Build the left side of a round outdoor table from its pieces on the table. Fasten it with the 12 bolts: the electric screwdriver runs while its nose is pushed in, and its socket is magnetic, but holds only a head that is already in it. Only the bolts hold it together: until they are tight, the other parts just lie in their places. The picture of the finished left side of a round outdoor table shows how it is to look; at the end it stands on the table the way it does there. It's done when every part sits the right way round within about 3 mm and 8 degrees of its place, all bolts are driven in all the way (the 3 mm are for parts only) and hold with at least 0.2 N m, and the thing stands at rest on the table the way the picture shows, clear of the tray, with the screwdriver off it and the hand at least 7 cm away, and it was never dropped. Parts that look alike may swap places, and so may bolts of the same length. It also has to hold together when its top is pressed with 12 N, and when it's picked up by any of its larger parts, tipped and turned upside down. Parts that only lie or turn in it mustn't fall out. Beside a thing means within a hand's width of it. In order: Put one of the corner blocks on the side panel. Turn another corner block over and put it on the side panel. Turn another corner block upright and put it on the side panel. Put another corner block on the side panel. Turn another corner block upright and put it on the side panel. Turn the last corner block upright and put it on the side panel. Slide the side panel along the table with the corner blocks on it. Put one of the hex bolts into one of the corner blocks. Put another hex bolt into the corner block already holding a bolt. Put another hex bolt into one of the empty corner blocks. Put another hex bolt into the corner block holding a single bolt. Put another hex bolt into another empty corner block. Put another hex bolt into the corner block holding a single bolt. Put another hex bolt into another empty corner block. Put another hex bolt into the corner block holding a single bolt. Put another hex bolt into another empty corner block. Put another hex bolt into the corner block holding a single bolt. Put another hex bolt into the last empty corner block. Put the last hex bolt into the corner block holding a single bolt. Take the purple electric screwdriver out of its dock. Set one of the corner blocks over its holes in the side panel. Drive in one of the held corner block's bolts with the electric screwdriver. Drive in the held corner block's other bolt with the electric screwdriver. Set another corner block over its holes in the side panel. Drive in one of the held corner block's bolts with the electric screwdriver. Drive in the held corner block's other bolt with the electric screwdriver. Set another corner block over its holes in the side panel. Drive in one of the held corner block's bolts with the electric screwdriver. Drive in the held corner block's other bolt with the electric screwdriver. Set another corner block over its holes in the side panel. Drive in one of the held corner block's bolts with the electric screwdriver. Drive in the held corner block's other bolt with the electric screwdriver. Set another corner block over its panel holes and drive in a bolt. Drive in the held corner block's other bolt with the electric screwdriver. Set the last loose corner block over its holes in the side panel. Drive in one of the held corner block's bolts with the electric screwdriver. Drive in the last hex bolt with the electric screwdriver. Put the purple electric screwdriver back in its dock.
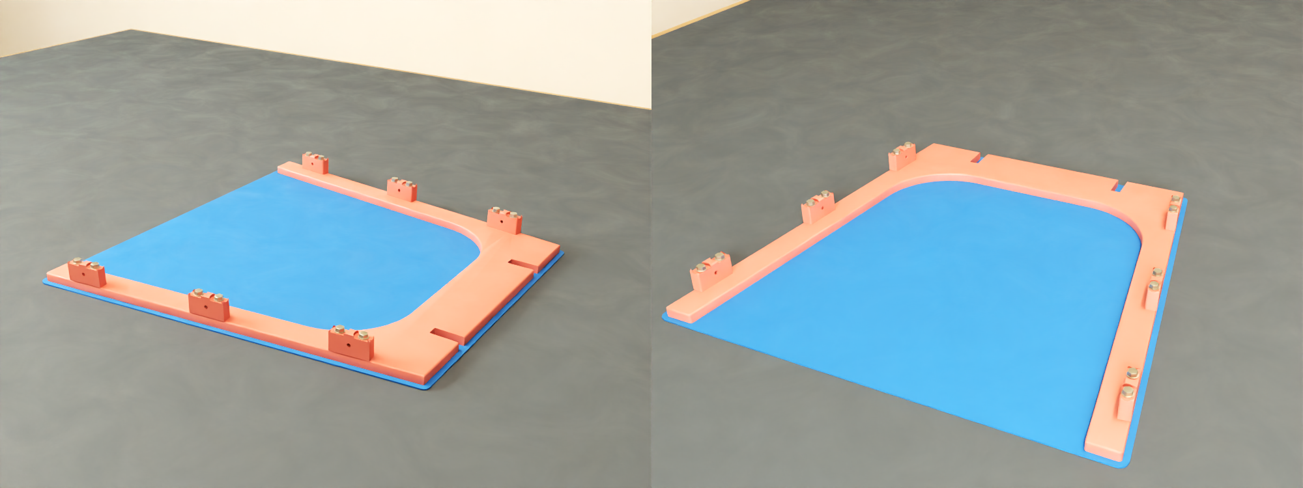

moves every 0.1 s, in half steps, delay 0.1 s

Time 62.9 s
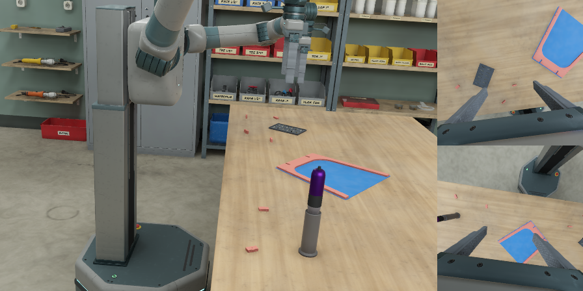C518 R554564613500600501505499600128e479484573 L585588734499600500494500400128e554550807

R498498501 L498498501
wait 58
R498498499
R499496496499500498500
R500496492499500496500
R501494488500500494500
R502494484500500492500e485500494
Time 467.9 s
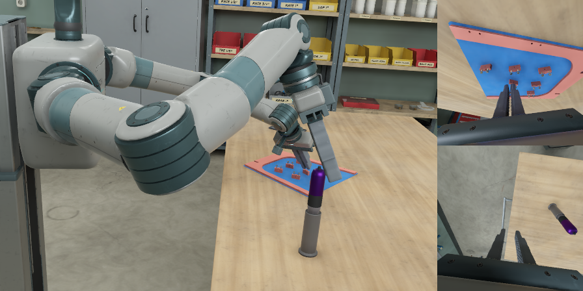C518 R555579456542591492507506600027e480547397 L584645639545576547419513557006e490586665

L501514504
L501512504
L499510504
hold
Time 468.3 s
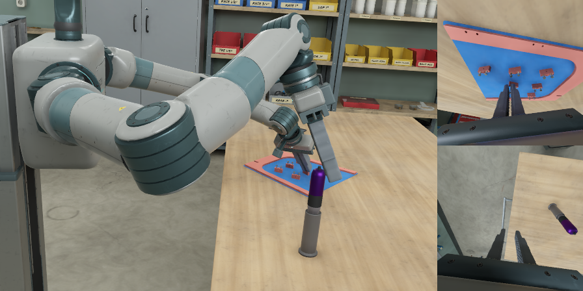C518 R555579456542591492507506600027e480547397 L585648639545576547419512557006e490587664

hold
hold
hold
hold
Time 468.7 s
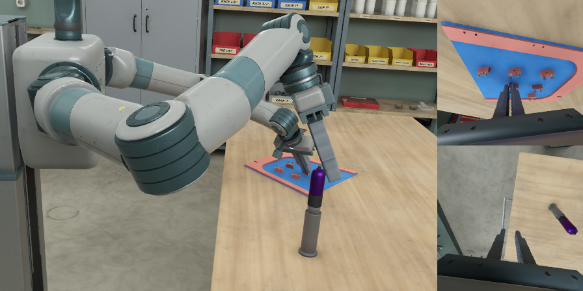C518 R555579456542591492507506600027e480547397 L585649639545576547419512557006e490588664

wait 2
L498500499
L498502501
L498504501
L499504502
hold
L498500499500500500515
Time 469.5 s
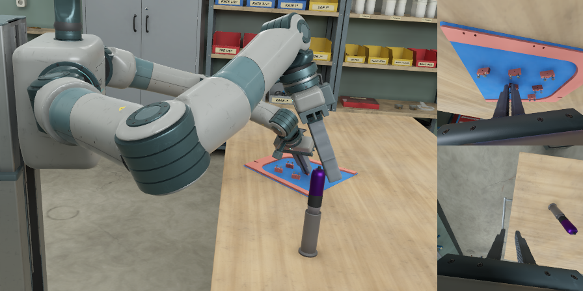C518 R555579456542591492507506600027e480547397 L585649639545576547419513557006e490588664

L498500499500500500506
hold
L498498501
hold
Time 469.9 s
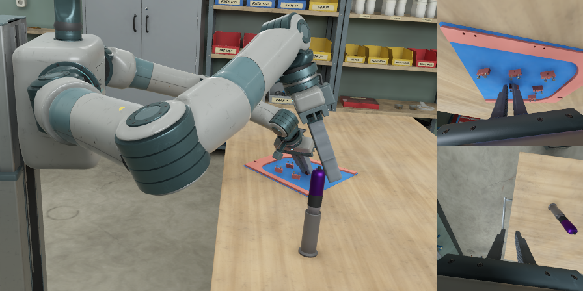C518 R555579456542591492507506600027e480547397 L585650639545576547419512557012e490588664

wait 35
L498494501
L498486501
L498466501
L496444499501502502540
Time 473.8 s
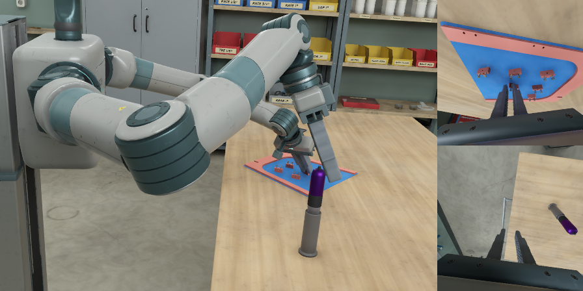C518 R555579456542591492507506600027e480547397 L585649639545576547419512557012e490588664

L488420493502512509540
L475402485505522520540e507436514
L458392472508540533520
L443392458509556546500
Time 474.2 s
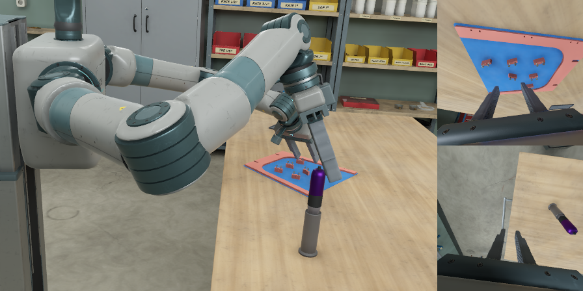C518 R555579456542591492507506600027e480547397 L583636638543578545423506564070e491582666

L429396448510572554500
L422400442509582560500
L419402439507588560500
L415402438503592559500
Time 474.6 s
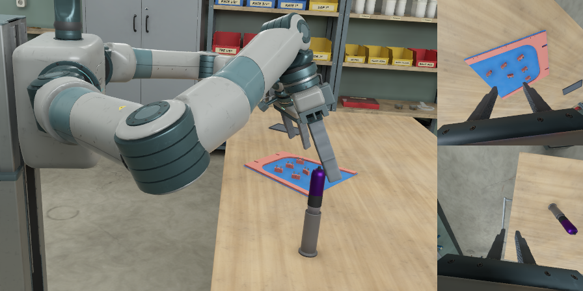C518 R555579456542591492507506600027e480547397 L572619629534588534457483589070e491568669

L413400438500596554500e497406503
L413398439497598551500e493396502
L413396438494598546500e490392499
L414396436491600543500e491404495
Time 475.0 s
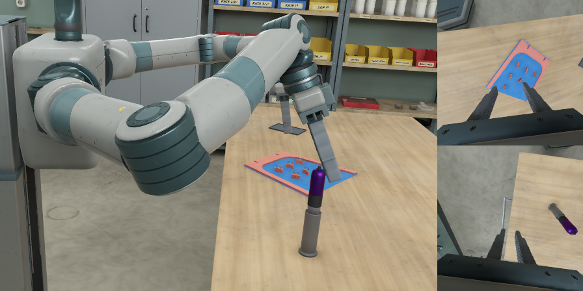C518 R555579456542591492507506600027e480547397 L558602619521596519515477596070e490553671

L417402439488596538500e490412491
L422410444485590533500e490424489
L436426454485574527500e490434491
L451442466487556519500
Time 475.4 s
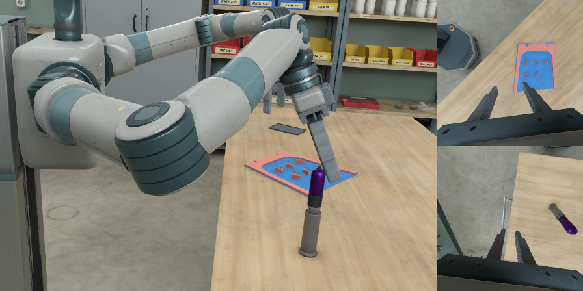C518 R555579456542591492507506600027e480547397 L545587609507600506566491574070e488537670

L468462479491534512500
L482482491496518507500
hold
hold
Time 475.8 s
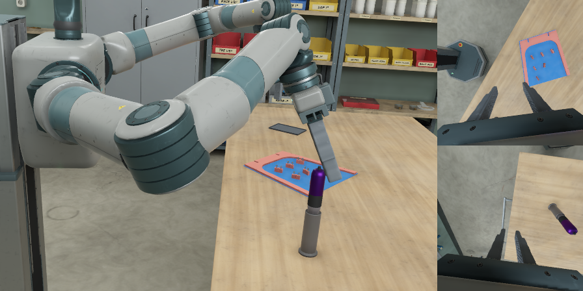C518 R555579456542591492507506600027e480547397 L540581605501600500580499560070e487531670

hold
hold
hold
B501501494
B502503484
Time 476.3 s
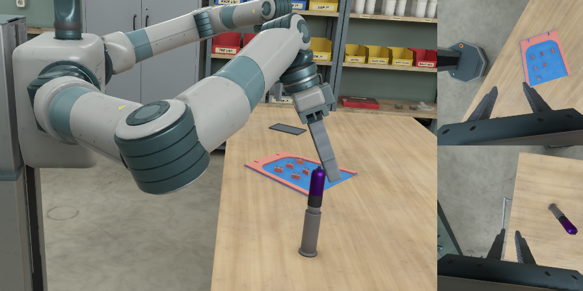C518 R554579455542591492507506600027e480547397 L540581605500600500580500559070e487531670

B503505471
B505507460
B507509449
B508511440
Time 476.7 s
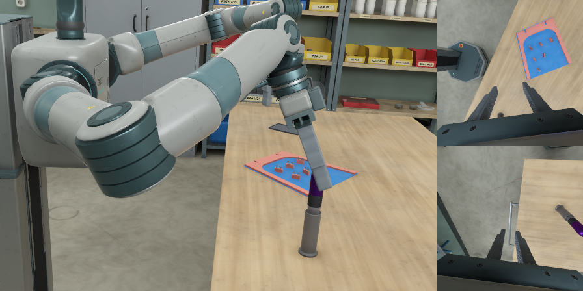C518 R547579443541590487517506598027e469547392 L547581593500600500586500551070e498531664

B509512433
L498498501 B510512427
B510513424
B510513423
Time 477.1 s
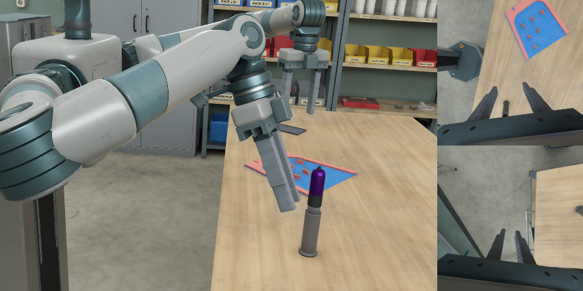C518 R526579419537591479537506593027e442547386 L558581566500600500595500532070e523531647

B510513424
B510512427
B509512432
B508511439
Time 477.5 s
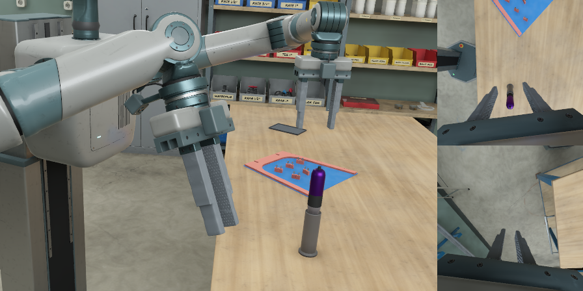C518 R500579399532590472556506582027e409547386 L563581535500600500599500510070e547531621

B506509448
B505507459
B504505470
B502503482
